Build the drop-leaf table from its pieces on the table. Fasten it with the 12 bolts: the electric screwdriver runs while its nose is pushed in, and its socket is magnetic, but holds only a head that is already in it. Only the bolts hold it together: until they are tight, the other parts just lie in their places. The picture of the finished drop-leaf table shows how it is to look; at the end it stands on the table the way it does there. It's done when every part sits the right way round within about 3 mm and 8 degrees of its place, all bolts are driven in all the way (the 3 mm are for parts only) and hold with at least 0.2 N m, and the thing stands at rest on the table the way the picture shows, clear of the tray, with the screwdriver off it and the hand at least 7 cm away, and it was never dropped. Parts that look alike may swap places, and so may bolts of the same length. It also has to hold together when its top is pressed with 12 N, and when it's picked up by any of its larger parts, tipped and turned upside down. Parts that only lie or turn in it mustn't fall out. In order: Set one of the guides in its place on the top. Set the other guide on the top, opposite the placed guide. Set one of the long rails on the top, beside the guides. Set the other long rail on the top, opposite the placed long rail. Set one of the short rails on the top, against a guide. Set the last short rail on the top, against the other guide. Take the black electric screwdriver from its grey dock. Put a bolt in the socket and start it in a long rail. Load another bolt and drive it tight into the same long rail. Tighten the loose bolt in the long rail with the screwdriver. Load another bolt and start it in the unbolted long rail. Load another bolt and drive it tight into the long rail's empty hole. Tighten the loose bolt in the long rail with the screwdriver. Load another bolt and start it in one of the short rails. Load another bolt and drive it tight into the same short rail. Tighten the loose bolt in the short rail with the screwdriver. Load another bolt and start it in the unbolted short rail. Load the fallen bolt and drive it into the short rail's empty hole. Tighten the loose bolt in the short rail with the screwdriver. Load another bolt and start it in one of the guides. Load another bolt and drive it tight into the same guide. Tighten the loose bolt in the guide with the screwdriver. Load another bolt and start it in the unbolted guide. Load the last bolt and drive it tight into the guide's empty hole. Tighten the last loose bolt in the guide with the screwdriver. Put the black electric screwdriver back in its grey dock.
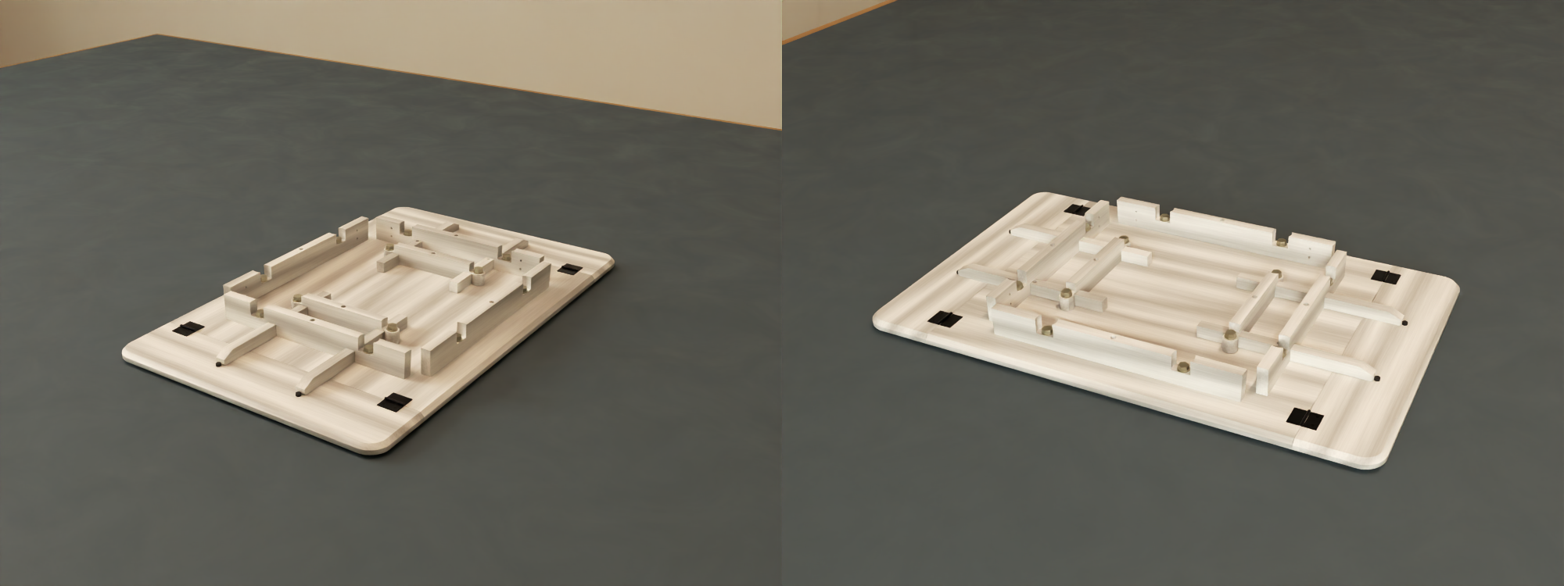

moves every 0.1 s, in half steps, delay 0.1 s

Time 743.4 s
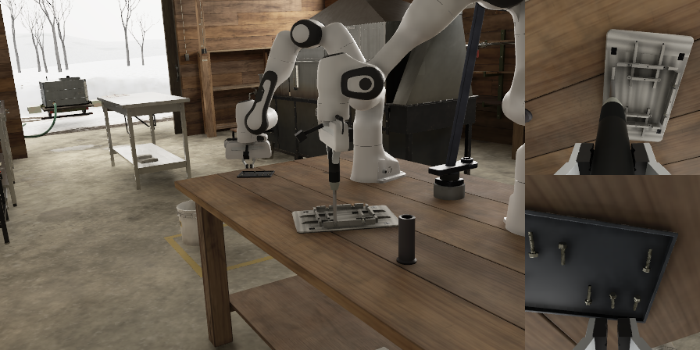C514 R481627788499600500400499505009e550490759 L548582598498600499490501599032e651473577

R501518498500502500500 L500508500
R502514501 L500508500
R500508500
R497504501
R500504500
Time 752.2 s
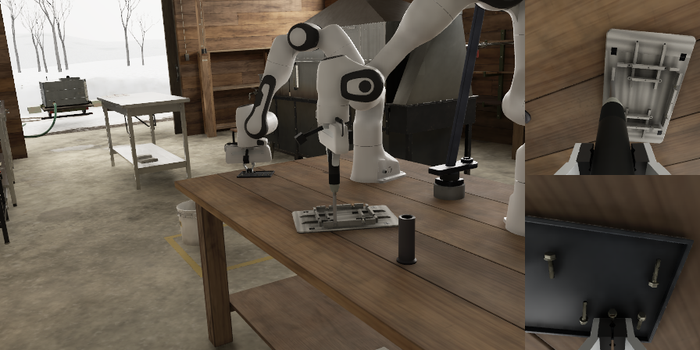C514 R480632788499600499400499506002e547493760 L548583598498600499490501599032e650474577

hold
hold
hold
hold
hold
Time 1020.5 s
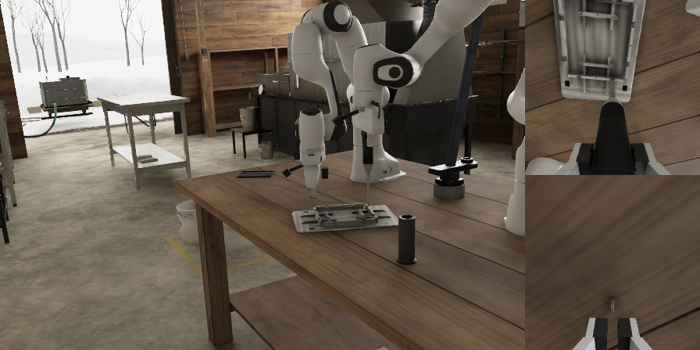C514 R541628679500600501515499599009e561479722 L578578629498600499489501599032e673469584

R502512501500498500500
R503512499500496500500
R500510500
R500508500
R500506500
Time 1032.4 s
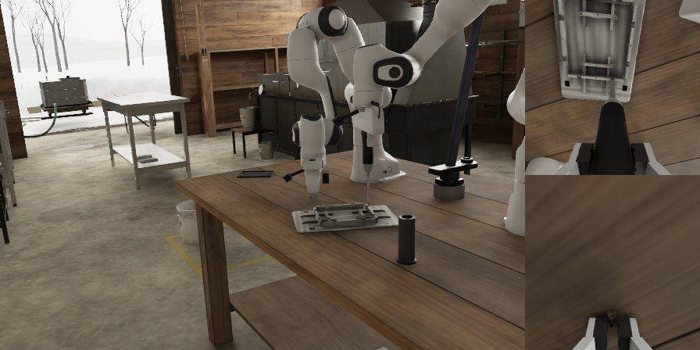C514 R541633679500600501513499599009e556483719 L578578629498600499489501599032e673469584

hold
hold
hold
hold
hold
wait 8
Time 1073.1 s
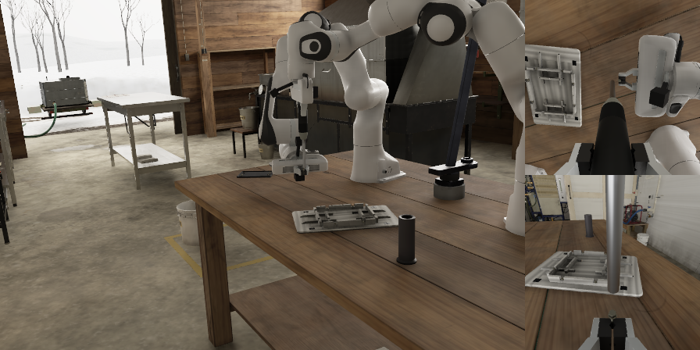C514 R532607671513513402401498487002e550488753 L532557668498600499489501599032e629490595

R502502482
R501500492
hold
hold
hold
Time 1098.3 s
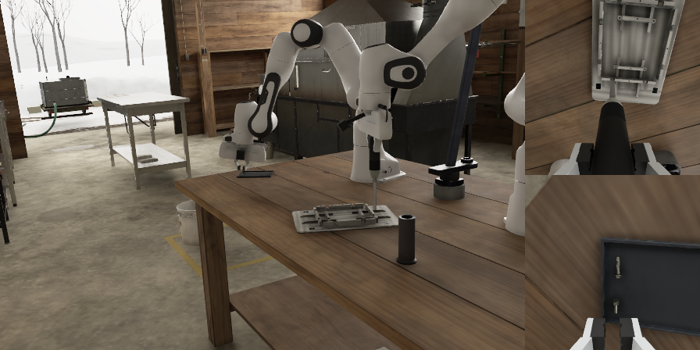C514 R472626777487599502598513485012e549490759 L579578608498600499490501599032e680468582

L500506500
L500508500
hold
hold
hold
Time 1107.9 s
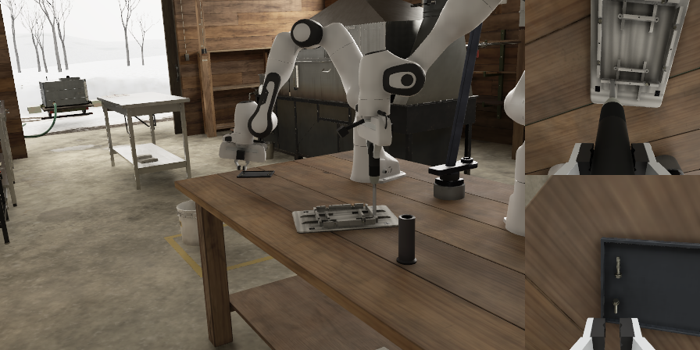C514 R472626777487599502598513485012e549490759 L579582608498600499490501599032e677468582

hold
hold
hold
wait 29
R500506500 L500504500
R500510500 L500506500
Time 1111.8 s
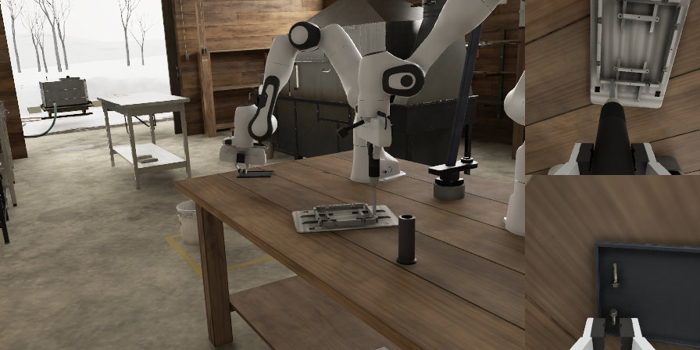C514 R472630777487599502598513484012e547492759 L579583608498600498490501599032e676468582

R500506500
R501504498 L500508500
R500504500
hold
R500502500
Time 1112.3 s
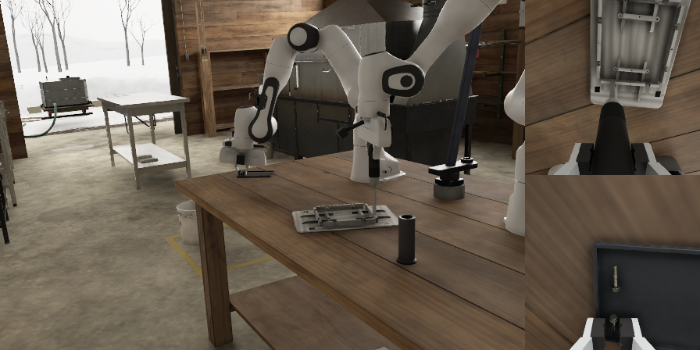C514 R472631777487599502598513484012e546493759 L579583608499600498490502599032e676468582

hold
hold
L500502500
L500496500
hold
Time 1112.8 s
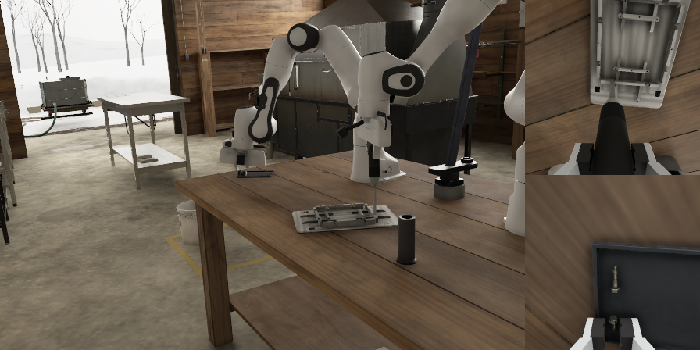C514 R472631777487599502598513484012e546494759 L579582608499600498490501599032e676468582

hold
L500500500
hold
hold
L500500500
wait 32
R500502500500500500497
R500502500500500500507
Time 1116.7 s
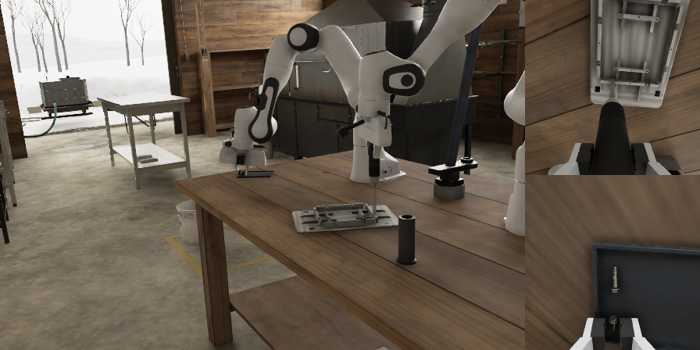C514 R472631777487599502598513484012e546494759 L579582608498600498490501599032e676468582

hold
R500498500500500500497
hold
R500500500500500500497
hold
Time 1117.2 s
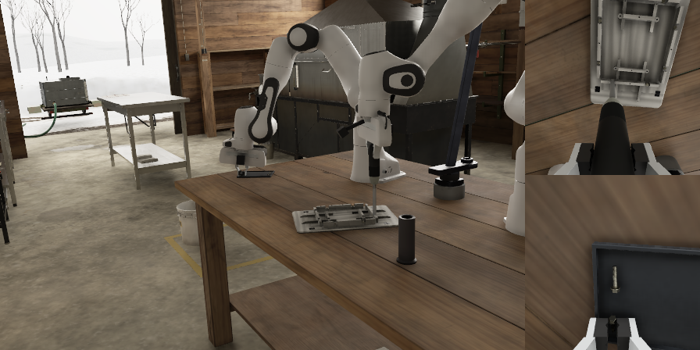C514 R472631777487599502598513484007e546494759 L579582608498600498490501599032e676468582

hold
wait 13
R502500501
R504498500
R508498501
R511498500
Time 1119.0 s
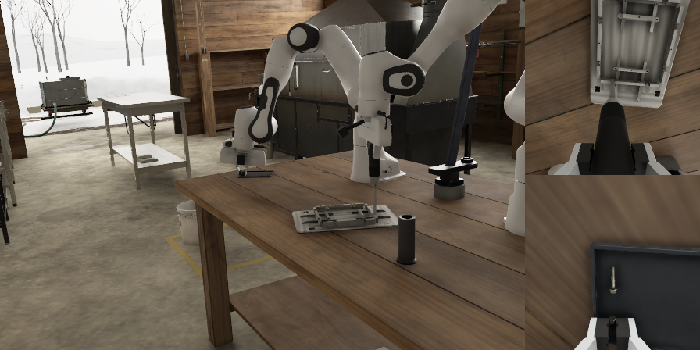C514 R473631777488599502598513484006e546493759 L579582608498600498490501599032e676468582

R511500500
R509500499
hold
R502500501500500500506
hold
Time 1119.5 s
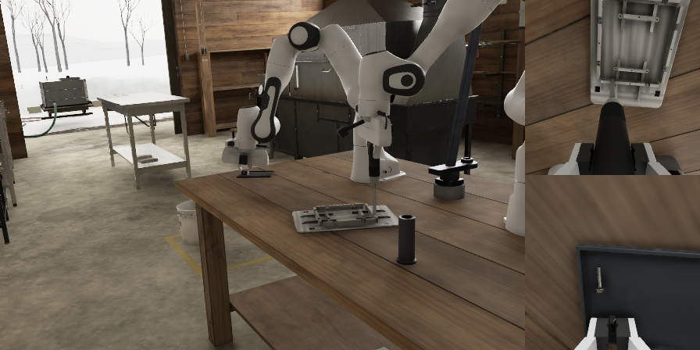C514 R475631777487599502598513484006e547492759 L579582608498600498490501599032e676468582

hold
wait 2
R500498500
R500494500500500500497
R499490497498500493507
R496488492499500487500
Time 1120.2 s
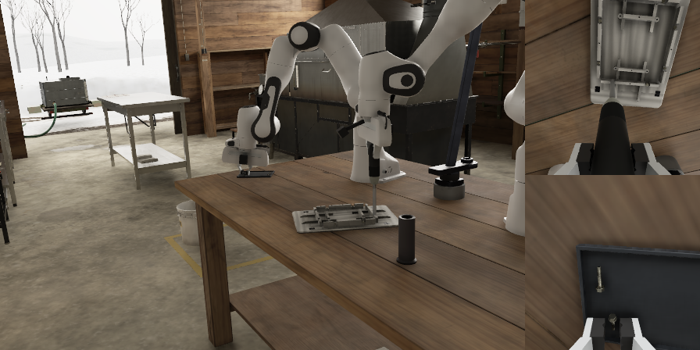C514 R475631777487599502598513484012e547492759 L579582608498600498490501599032e676468582

R498488489497500484500
R500492489497500484500
R500496494498502489500 L500500500
hold
hold
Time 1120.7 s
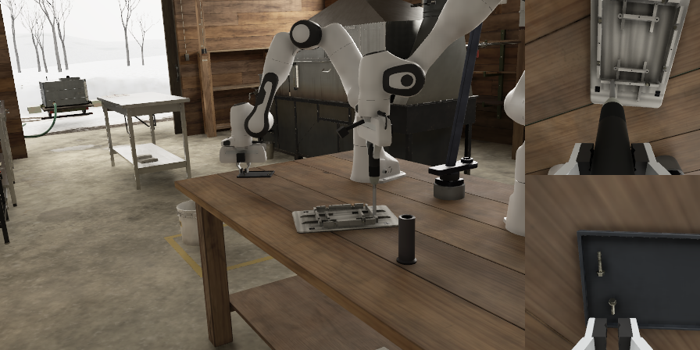C514 R475628775500600500599500483009e548491758 L579582608498600498490501599032e676468582

hold
hold
hold
hold
hold
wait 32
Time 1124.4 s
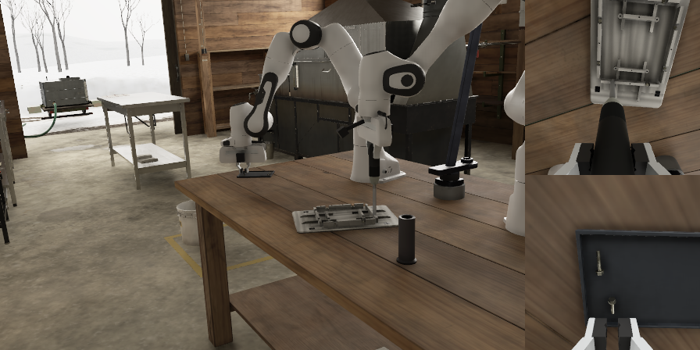C514 R475628775500600500599500483009e548491758 L579582608498600499490501599032e676468582

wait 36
R500504500500498500500 L500502500
R500510500500496500500 L500504500
R500512500501496498500 L500506500
R500510500 L500508500
R500508500500498500500 L500508500
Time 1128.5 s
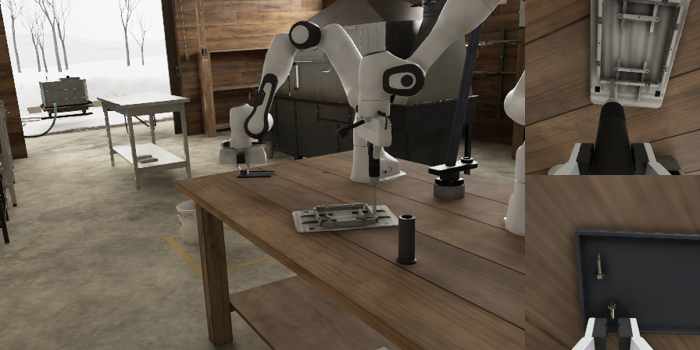C514 R475630775501600500599499485009e547492758 L579583608498600498490501599032e676468582

R500508500
hold
R500504500 L500508500
hold
hold
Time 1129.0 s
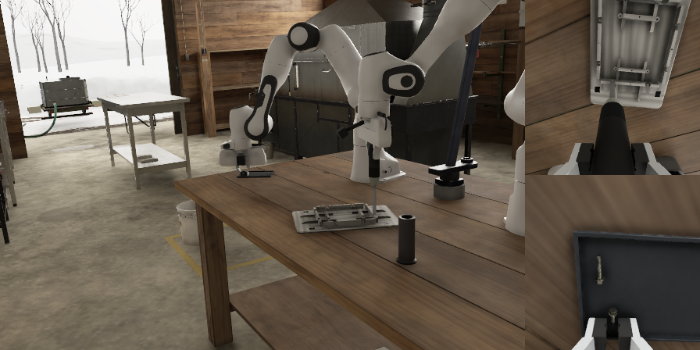C514 R475632775501600500599499486009e546493758 L579583608498600498490501599032e676468582

R500500500
hold
hold
hold
L500508500
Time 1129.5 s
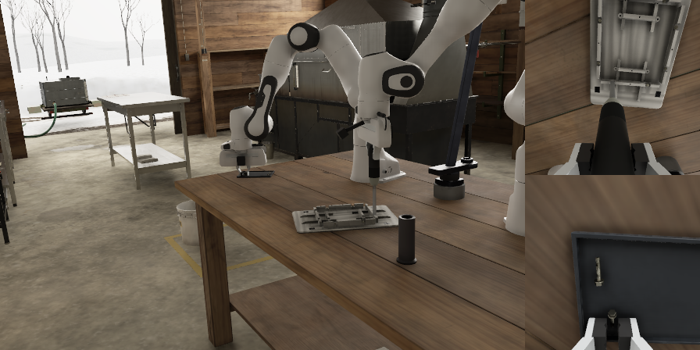C514 R475632775501600500599499486009e546493758 L579583608498600498490501599032e675468582

hold
hold
hold
hold
hold
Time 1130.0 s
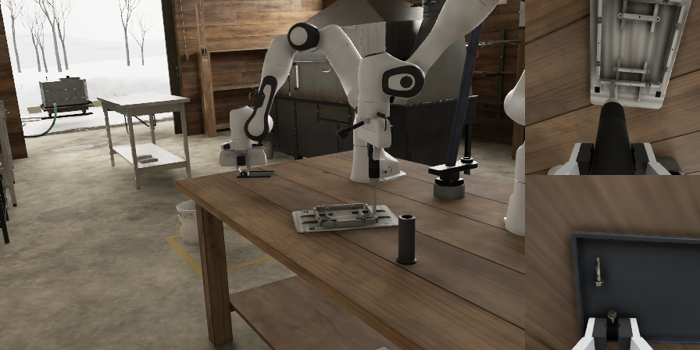C514 R475632775501600500599499486009e546493758 L579583608499600498490502599032e675468582

hold
hold
L501508498
hold
hold
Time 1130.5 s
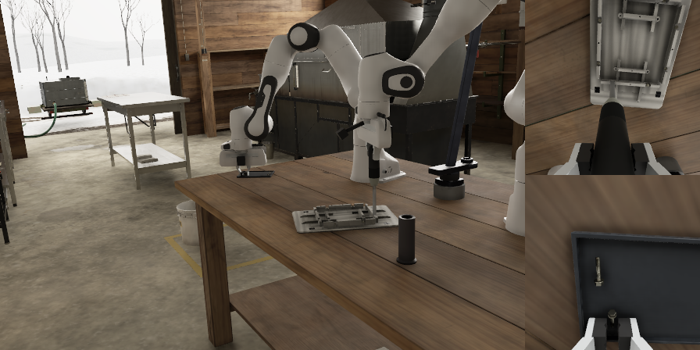C514 R475632775501600500599499486009e546493758 L579584608499600498490501599032e675468582

hold
hold
hold
L502508501
hold
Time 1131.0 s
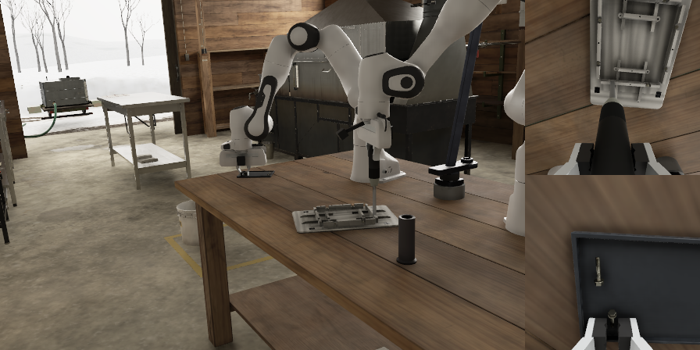C514 R475632775501600500599499486009e546493758 L579584608498600499490501599032e675468582

hold
hold
hold
hold
L500508500
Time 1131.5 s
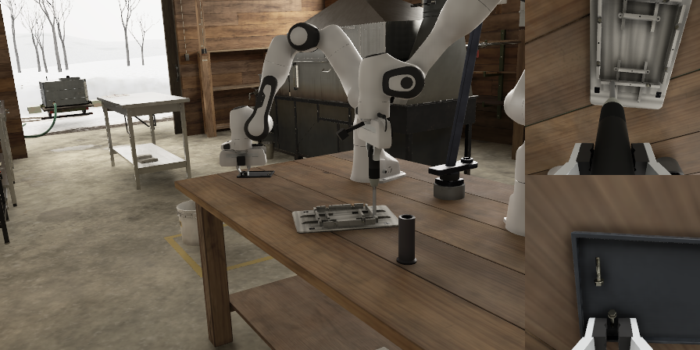C514 R475632775501600500599499486009e546493758 L579584608498600498490501599032e675468582

hold
hold
hold
hold
hold
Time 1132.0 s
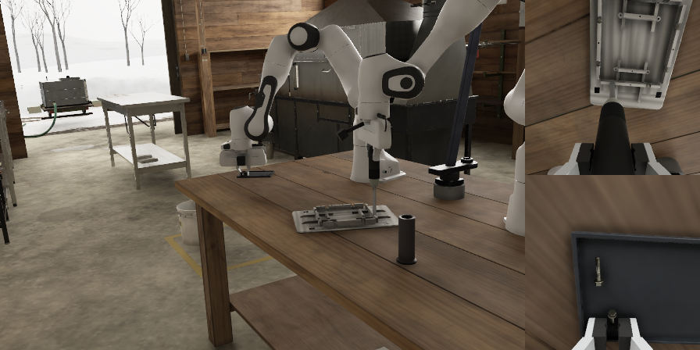C514 R475632775501600500599499486009e546493758 L579584608498600498490502599032e675468582

hold
L500508500
hold
hold
hold
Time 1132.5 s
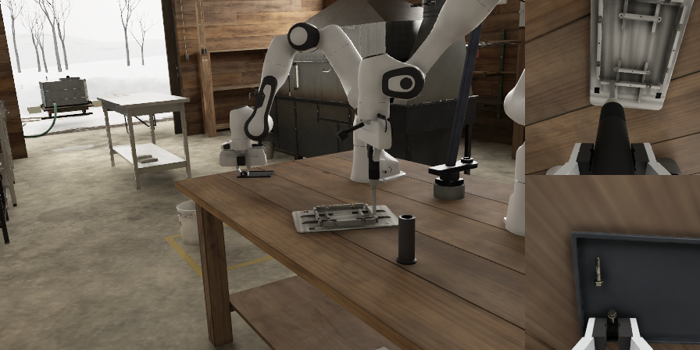C514 R475632775501600500599499486009e546493758 L579584608498600498489502599032e674468582

hold
L502504501
L502498501
L502496501
hold
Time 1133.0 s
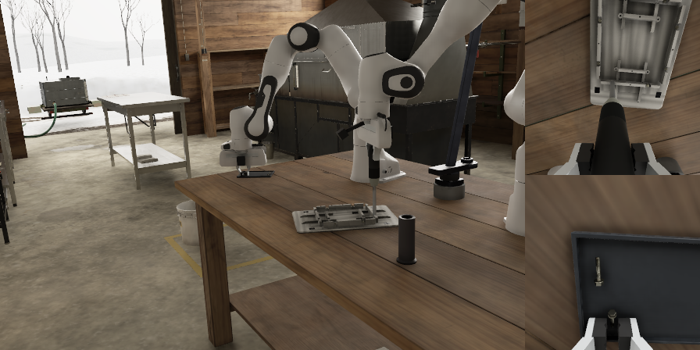C514 R475632775501600500599499486009e546493758 L579584608498600498490502599032e675468582

L500500500
hold
hold
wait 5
L500500500500498500500
L500498500500496500500
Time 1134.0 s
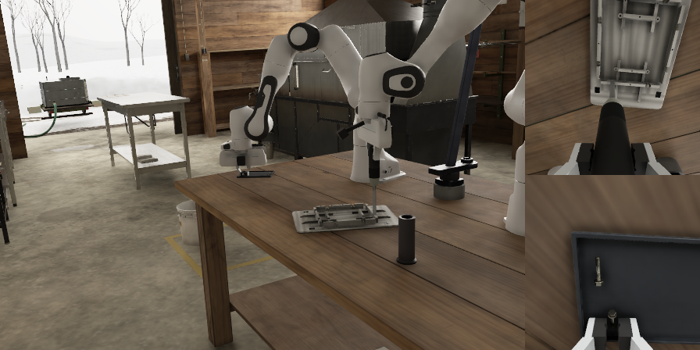C514 R475632775501600500599499486009e546493758 L579584608498600498490501599032e675468582

L498498499502494501500
L497496501500494500500
L497492501500496500500
L499490502
L500486500502498501500
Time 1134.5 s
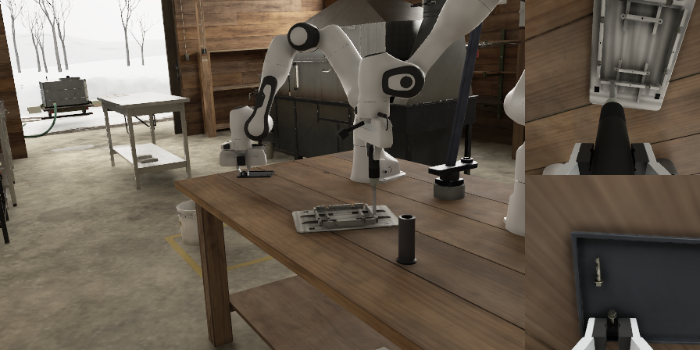C514 R475632775501600500599499486009e546493758 L579583608498600498486502599032e675468582

L500486500
L500488500
L500490500
hold
hold
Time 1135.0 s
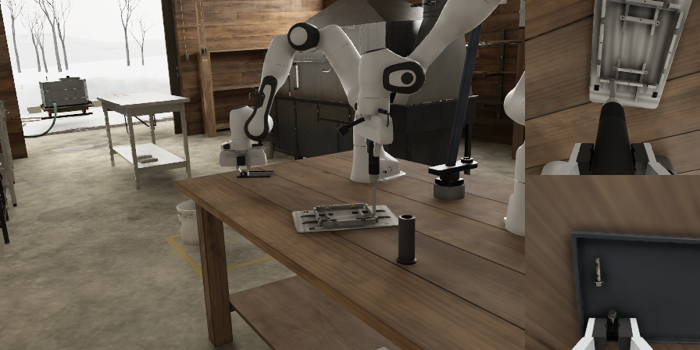C514 R475632775501600500599499486009e546493758 L579581608498600499485501599032e678468582

hold
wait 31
R500500500500500500491
hold
hold
hold
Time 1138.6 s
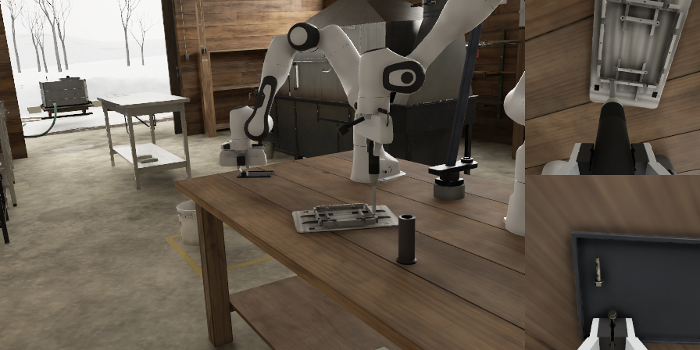C514 R475632775501600500599499486002e546493758 L579580608498600499485501599032e678468582

hold
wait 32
R500496500 L502494501
R500490500 L501490503
R500480500 L500486511
R500472500 L500486523
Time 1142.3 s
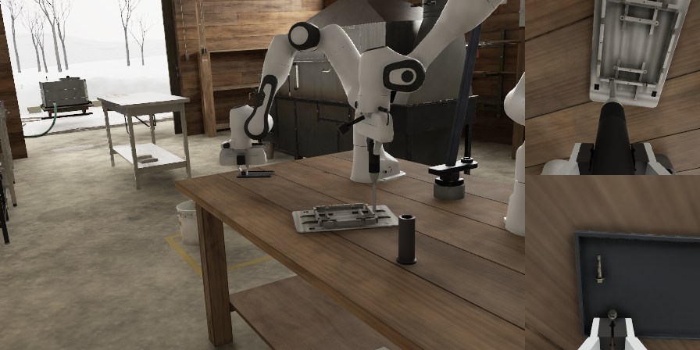C514 R475630775500600500599500486002e546493758 L579579608498600499485501599032e679468582

R500466500 L499490542500502500500
R500466500 L499496555500504500500
R500474500 L498500563500506500500
R498482499 L498504563499504502500
L500508553500504500500
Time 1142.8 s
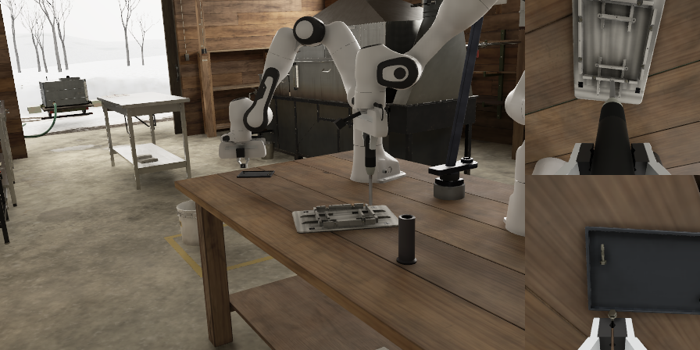C514 R475623775500600500599500486002e551488757 L578578621498600498487501599032e676468583

L501508539
R500500500 L499506521
L498504510
L499504502
hold
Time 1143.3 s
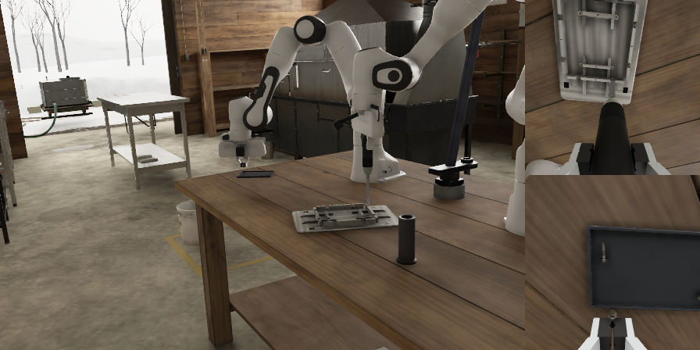C514 R475622775501600500599499486002e552487756 L578580629498600499489501599032e671469584

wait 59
L500500500
L500504500
hold
hold
hold
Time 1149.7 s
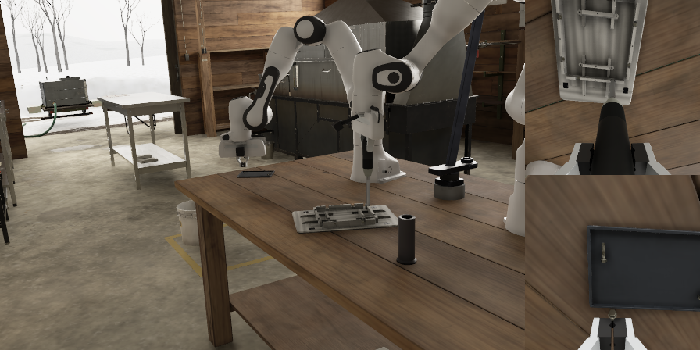C514 R475622775501600500599499486002e552487756 L578581629498600499489501599032e670469584

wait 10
L499500502
L498504499
L498508499
L498506499
L500506500
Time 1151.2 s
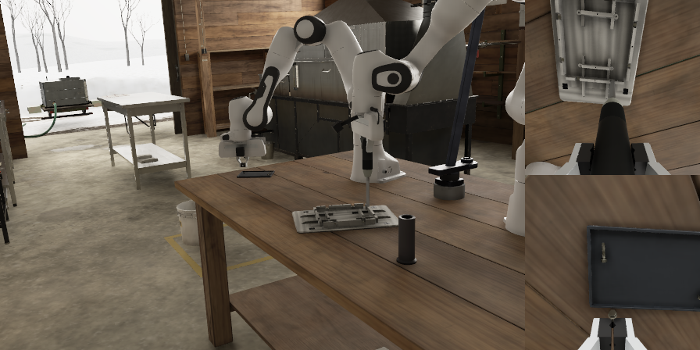C514 R475622775501600500599499486002e552487756 L578582629498600499489501599032e670469584

L503508499
L503510499
L500508500
hold
hold
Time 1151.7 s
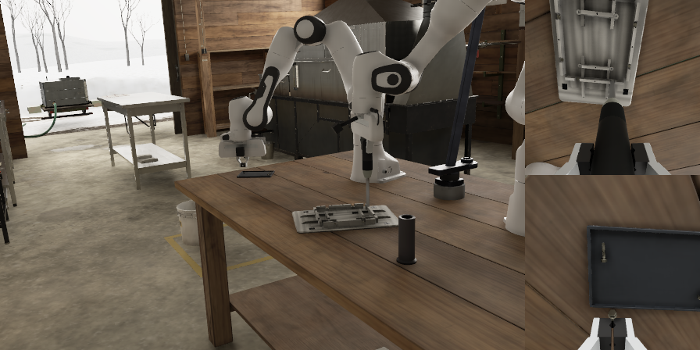C514 R475622775501600500599499486002e552487756 L578583629498600499489501599032e669469584

hold
L503500499
L503498499
L502500501499500502500
hold
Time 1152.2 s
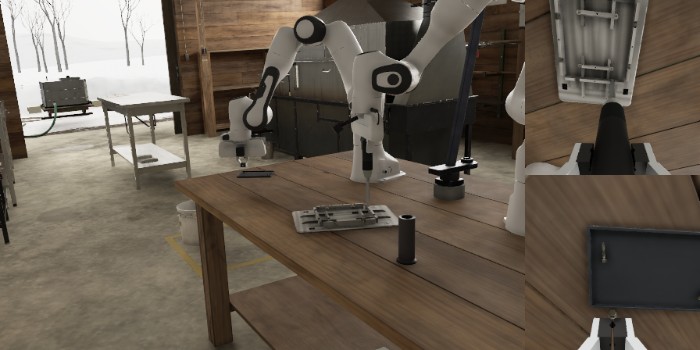C514 R475622775501600500599499486002e552487756 L578582629498600499489501599032e669469584

hold
hold
hold
hold
hold
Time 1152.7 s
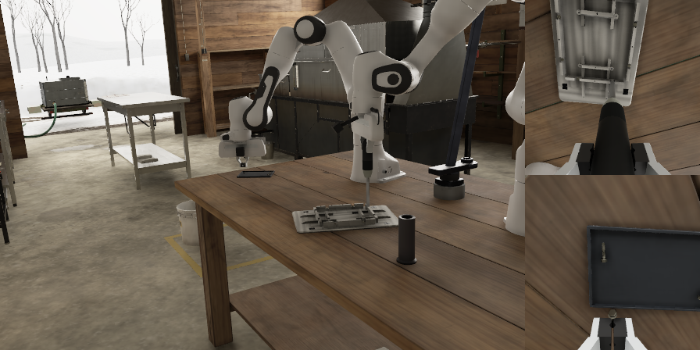C514 R475622775501600500599499486002e552487756 L578582629498600498489501599032e669469584

hold
L500502500
L500504500
L500506500
L500508500
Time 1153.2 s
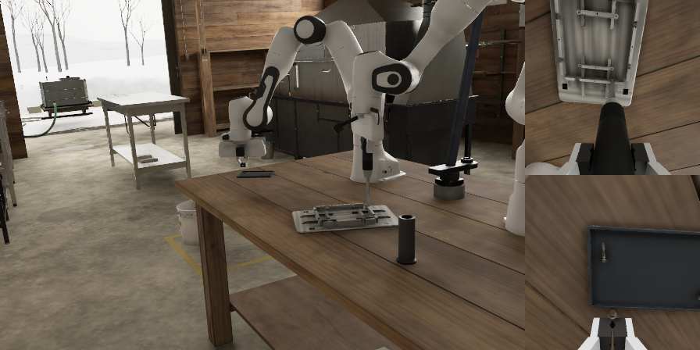C514 R475622775501600500599499486002e552487756 L578582629498600498489501599032e669469584

L500508500
L500508500
hold
hold
hold
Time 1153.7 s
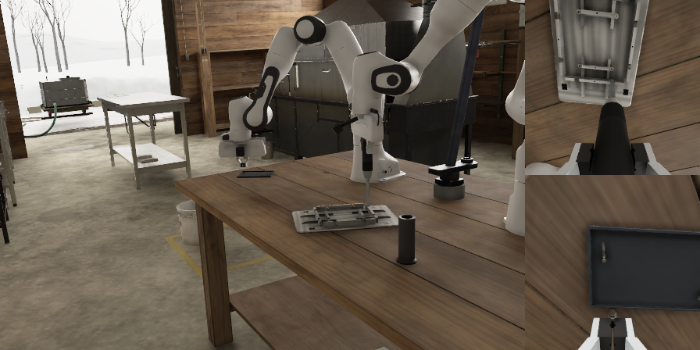C514 R475622775501600500599499486002e552487756 L578583629498600498489502599032e669469584

L501508498
hold
hold
L500506500
hold
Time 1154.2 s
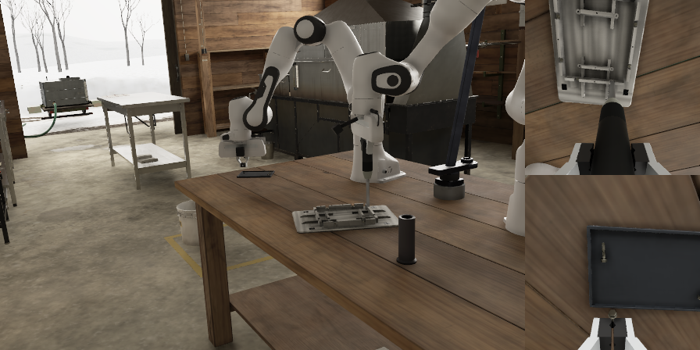C514 R475622775501600500599499486002e552487756 L578583629498600498489501599032e669469584

hold
hold
hold
hold
L501508498
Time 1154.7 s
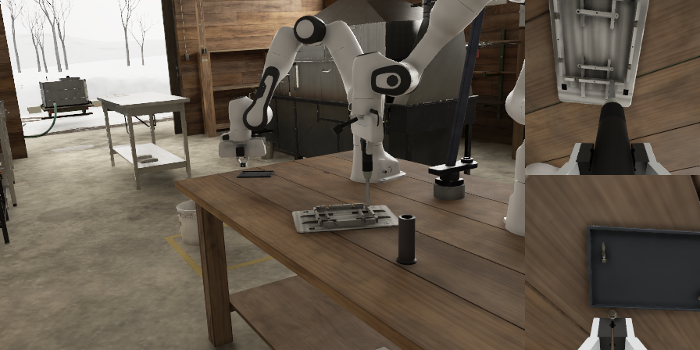C514 R475622775501600500599499486002e552487756 L578583629498600498489502599032e668469584

hold
hold
L500506500
hold
hold
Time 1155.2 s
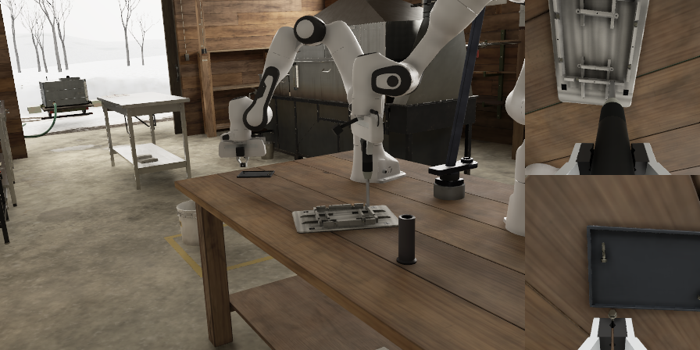C514 R475622775501600500599499486002e552487756 L578584629498600498489501599032e668469584

hold
hold
hold
L502508501
hold
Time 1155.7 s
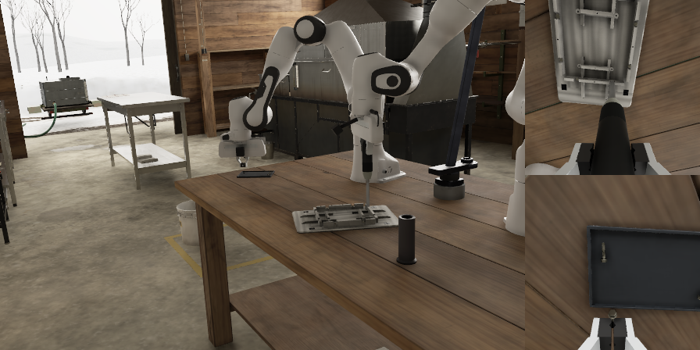C514 R475622775501600500599499486002e552487756 L578584629498600498489501599032e668469584

hold
hold
hold
hold
L500506500
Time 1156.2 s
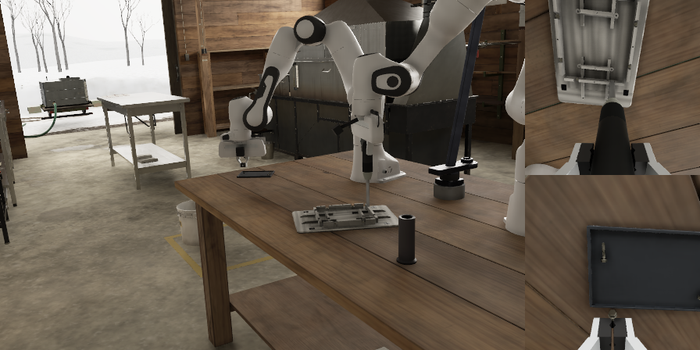C514 R475622775501600500599499486002e552487756 L578584629498600498489502599032e668469584

hold
L500508500
hold
hold
hold
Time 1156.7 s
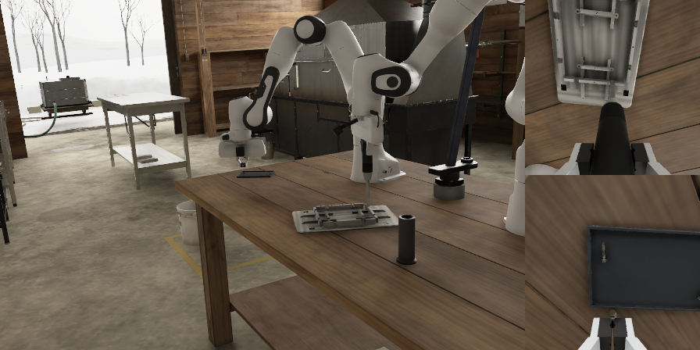C514 R475622775501600500599499486002e552487756 L578584629498600498489502599032e668469584

hold
L501508498
hold
hold
hold
